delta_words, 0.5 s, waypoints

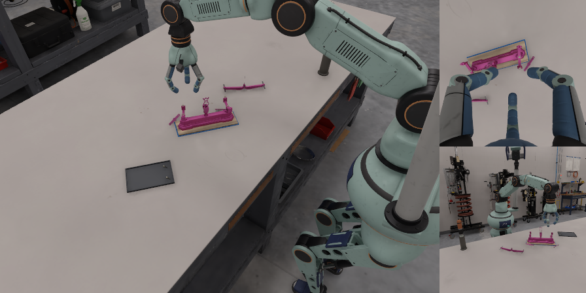R -116 665 911, 2 100 -8, -86 6 50, 58, tips 0 -37 147, 32 19 146, -32 18 147. Base. Camera 836, 0 73 69, 100 1 0

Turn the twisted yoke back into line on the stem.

R left 26 down 21 near 12 tipaway 2 ccw 39 tipleft 3t500500500i500499500m501500500 B500500500
